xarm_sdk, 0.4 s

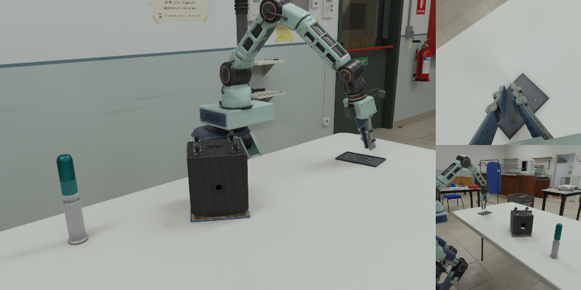R 581 172 815, 11 32 -94, 94 -34 -1, 12. Base. Camera 1323 -1018 1216, -79 55 -28, 58 81 -5
arm.set_servo_cartesian([581.0, 172.2, 815.4, -179.6, -19.9, 70.1])
arm.set_gripper_position(76)
base.move(0.0, 0.0, 0.0)

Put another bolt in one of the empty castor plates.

arm.set_servo_cartesian([581.2, 169.5, 812.7, -179.6, -19.9, 69.7])
base.move(0.1, -0.2, 0.0)
